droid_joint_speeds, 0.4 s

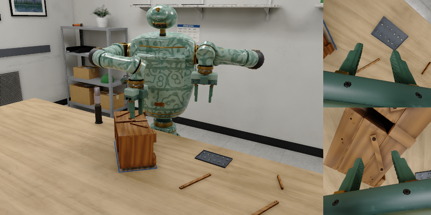R joints 101 9 -92 69 -122 108 136, 558 -31 218, 0 0 -100, -93 36 0, 50. L joints 102 54 -82 112 138 -122 -81, 456 249 273, 0 -1 -100, 1 100 -1, 50. Torso joints 301. Base. Camera 1657 259 626, -94 -15 -32, -17 99 2

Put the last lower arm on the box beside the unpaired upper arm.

[0.00, -0.01, 0.00, -0.01, 0.00, 0.00, -0.01, 0.54, 0.00, 0.00, 0.00, -0.01, 0.00, 0.00, -0.01, 0.54, 0.000, 0.022, 0.099, -0.089]
